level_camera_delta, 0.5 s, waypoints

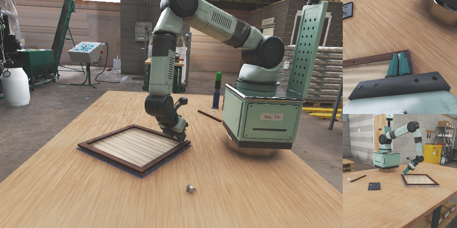R 59 352 862, 39 71 59, 83 0 -55, 7. Camera 396, 2 29 96, 100 -5 0

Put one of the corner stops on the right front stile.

R499504499500500500515
